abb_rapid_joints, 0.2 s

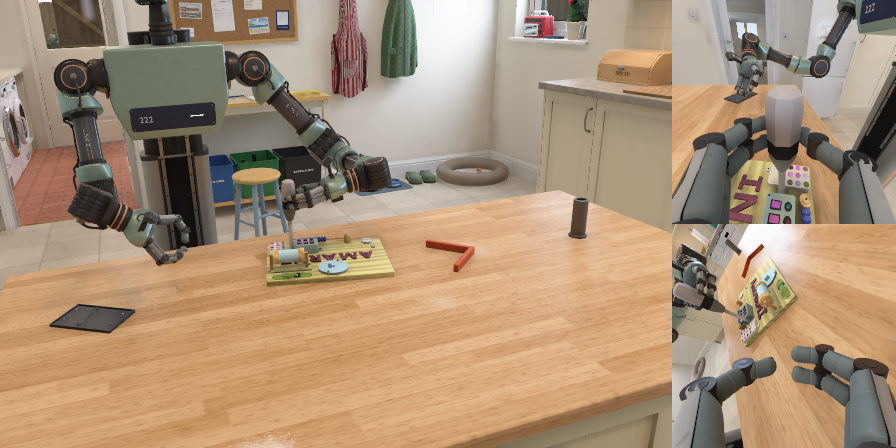R joints 17 -3 92 54 -102 65, 500 -29 106, -2 82 -57, 65 -42 -63, 14, tips 0 -16 130, 12 15 131, -12 15 131. L joints 7 39 85 117 -101 0, 416 248 161, -13 -97 -21, -99 13 -1, 27, tips 0 22 144, 12 -23 146, -12 -22 146. Torso joints 672. Base. Camera 1845 -94 617, -89 29 -34, 32 95 -4
T_ROB_R: MoveAbsJ [17.4,-2.6,91.9,54.4,-101.8,65.1], vmax, fine, tool0;
T_ROB_R: g_MoveTo 13.6;
T_ROB_R: Set_thumb [0.0,-16.1,129.6];
T_ROB_R: Set_index [11.5,14.6,130.6];
T_ROB_R: Set_middle [-11.5,14.6,130.7];
T_ROB_L: MoveAbsJ [6.6,39.1,85.3,117.3,-100.7,0.1], vmax, fine, tool0;
T_ROB_L: g_MoveTo 27.1;
T_ROB_L: Set_thumb [0.0,21.9,144.4];
T_ROB_L: Set_index [11.5,-22.6,146.3];
T_ROB_L: Set_middle [-11.5,-22.1,146.2];
Set_torso [671.5];
Set_base [0.0,0.0,0.0];

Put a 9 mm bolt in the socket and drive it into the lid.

T_ROB_R: g_MoveTo 13.8;
T_ROB_R: Set_thumb [0.0,-16.3,130.0];
T_ROB_R: Set_index [11.5,14.8,130.5];
T_ROB_R: Set_middle [-11.5,14.7,131.1];
T_ROB_L: MoveAbsJ [4.1,41.0,87.8,119.0,-96.6,0.4], vmax, fine, tool0;
T_ROB_L: g_MoveTo 12.5;
T_ROB_L: Set_thumb [0.0,-9.5,128.4];
T_ROB_L: Set_index [11.5,2.3,136.7];
T_ROB_L: Set_middle [-11.5,3.0,136.2];
